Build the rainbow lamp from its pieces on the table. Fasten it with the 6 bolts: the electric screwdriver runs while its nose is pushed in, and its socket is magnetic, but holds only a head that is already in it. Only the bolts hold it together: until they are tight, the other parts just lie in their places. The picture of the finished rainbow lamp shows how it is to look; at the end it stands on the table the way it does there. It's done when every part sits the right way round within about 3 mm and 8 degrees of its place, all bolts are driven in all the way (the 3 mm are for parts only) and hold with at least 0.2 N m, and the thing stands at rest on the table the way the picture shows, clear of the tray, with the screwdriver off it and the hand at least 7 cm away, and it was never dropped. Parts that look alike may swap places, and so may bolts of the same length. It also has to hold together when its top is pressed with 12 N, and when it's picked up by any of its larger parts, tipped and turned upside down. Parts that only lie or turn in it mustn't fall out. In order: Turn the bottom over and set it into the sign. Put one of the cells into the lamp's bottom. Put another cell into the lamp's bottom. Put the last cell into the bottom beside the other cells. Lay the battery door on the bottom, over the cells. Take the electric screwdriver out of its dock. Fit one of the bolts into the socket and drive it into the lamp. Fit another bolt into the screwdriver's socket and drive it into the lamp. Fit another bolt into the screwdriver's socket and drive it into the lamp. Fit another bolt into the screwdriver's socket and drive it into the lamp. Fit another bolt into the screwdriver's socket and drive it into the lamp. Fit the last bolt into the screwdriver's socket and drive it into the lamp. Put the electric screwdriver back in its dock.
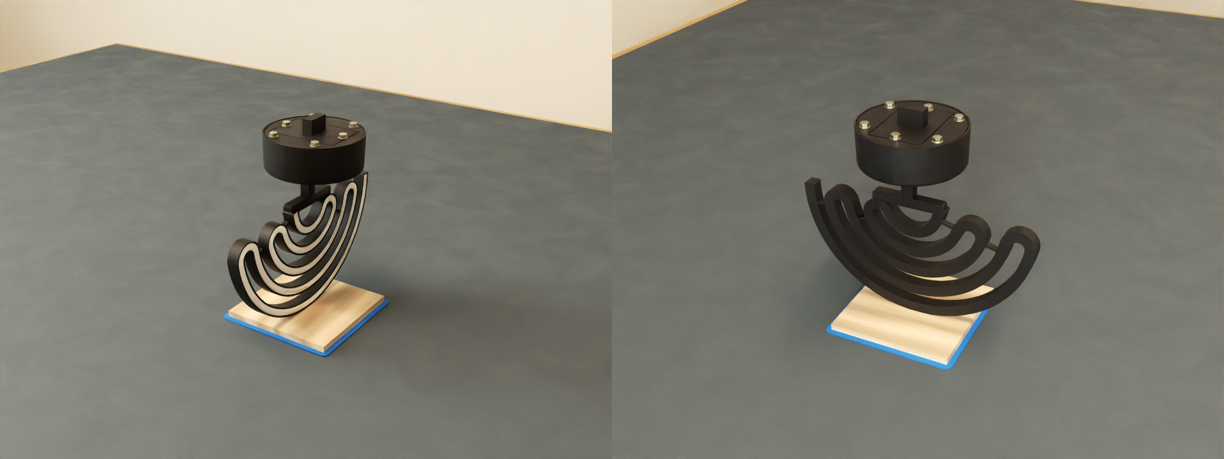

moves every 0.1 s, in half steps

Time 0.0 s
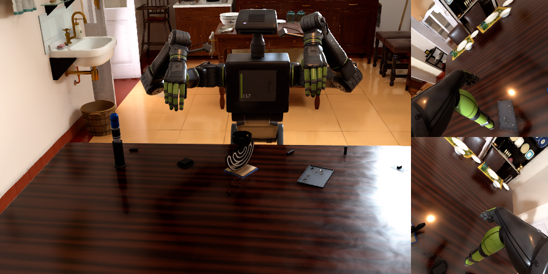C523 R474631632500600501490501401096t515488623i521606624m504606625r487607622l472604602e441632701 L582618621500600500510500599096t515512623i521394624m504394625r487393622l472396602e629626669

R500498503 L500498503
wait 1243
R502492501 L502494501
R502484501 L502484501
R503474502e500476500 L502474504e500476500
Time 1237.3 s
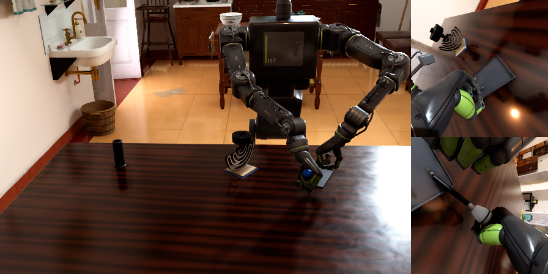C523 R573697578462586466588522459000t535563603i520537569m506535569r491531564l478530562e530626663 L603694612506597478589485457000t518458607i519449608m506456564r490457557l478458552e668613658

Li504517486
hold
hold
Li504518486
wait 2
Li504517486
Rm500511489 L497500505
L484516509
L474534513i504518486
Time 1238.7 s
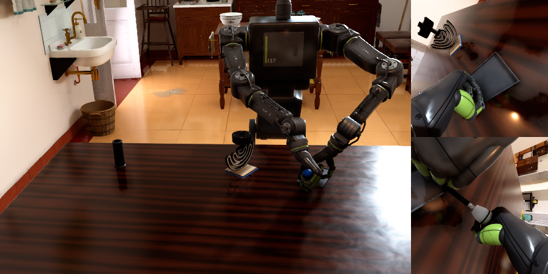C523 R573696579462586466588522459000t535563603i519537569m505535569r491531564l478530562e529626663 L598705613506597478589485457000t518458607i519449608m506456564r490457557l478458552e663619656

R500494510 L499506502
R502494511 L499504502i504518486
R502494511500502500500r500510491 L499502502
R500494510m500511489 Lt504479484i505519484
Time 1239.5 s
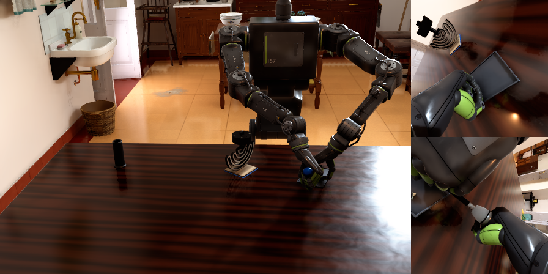C523 R574696581462586466588523458000t535563603i520537569m505535569r491531564l478530561e527626663 L598706613506597478589485457000t518458606i520449608m506456564r490457557l478458552e662619656

hold
R500496503501498498500l500509486 Li504519485
L500496503t504479484i505519484r500500499
R499494504500500500500 L501492506m500500499
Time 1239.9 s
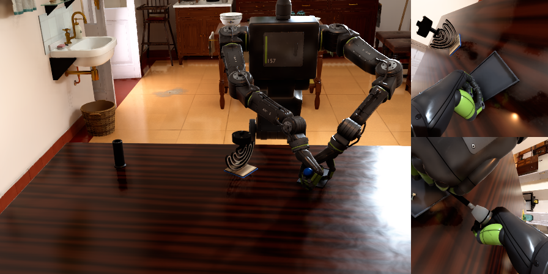C523 R574696580462587467588522459000t535563603i520537569m505535569r491531564l478530561e527626663 L598706613506597478589485457000t518458606i519449608m506456564r490458557l478458552e663619656

R499494504 L503482507i504519485
L504472508
R497492500r498510491l501509486 L510462502t502485489i503513490m500500502r500501502l500500501
R494488498497500500500 L518456495t501496496i501502496m500500504r500501504l501502503
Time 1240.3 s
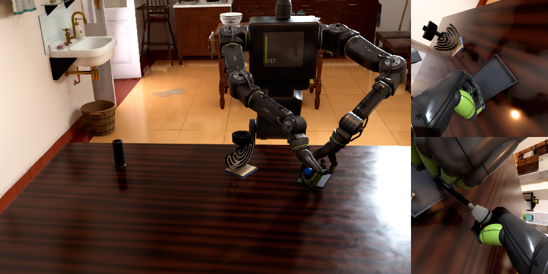C523 R574696580462586467588523458000t535563603i520537569m505535569r491531564l478530562e528626663 L600699614506597478589485457000t518458606i519449608m506456565r490458558l478458552e666616657

R493484493 L517462493t500505500i499494500m500501509r500502508l500501505
R492482490 L515470493t500506500i499493500l500501503
R492484490 L507482497t500505501i499495501m500500503l500501502
R491486492i501507487 L502492501m500500502r500500502l500500502
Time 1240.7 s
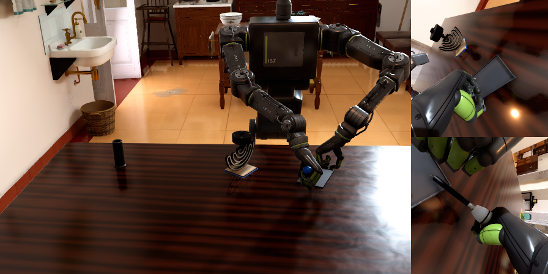C523 R573693577461586466588523458000t535563603i520537569m505535569r491531564l478530562e529625663 L603694612506597478589485457000t518463606i519443607m506456572r490460565l478460556e669613658

Lm500500502l500500502
Lm500500502r500500501l500500502
hold
Rm500511490 Lm500500501
Rr499510490 Ll501500501
hold
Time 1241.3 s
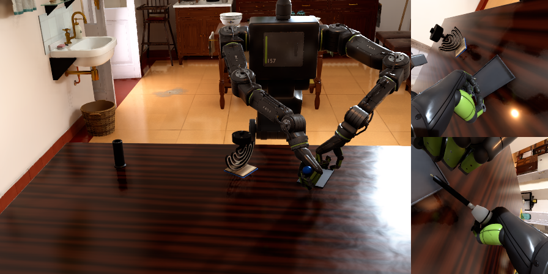C523 R572693576461586466588523458000t535563603i520537569m505536570r491531564l478530562e530625663 L603694612506597478589485457000t518464606i519442608m506457574r490460566l479460559e669613658

hold
Ll500501501
Rm500510488
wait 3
Rr500510491
Rl500509487
Rm500510487
hold
hold
Rr499510491
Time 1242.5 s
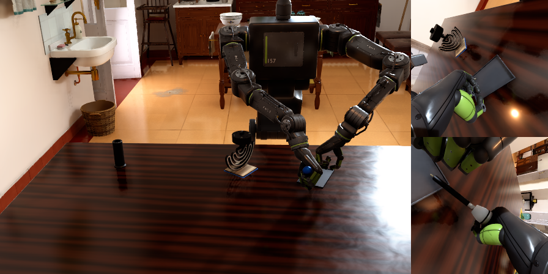C523 R572693576461586466588523458000t535563603i520537569m506535570r491531564l478530562e530625663 L603694612506597478589485457000t518464606i519442608m506457574r490460566l479461560e669613658

hold
hold
hold
hold
Rr498510491
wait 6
Rr499510491
hold
hold
hold
hold
Rm499511489
hold
hold
Rm500511489
hold
hold
hold
Rr500510491
hold
hold
Rr499510491
hold
hold
hold
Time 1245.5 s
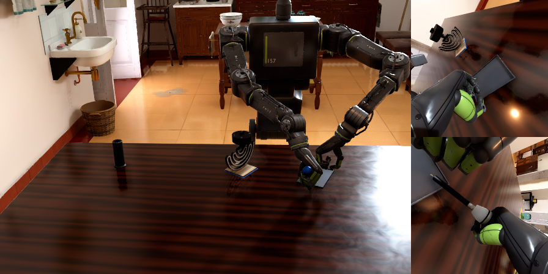C523 R572693576461586466588523458000t535563603i520537569m505535569r491531564l479530562e530625663 L603694612506597478589485457000t518464606i519442608m506457574r490460566l479461560e669613658

hold
hold
Rl501509486
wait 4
Rr498510491
hold
hold
hold
Rm500511490l500509487
hold
hold
hold
Rm500510488r499510490
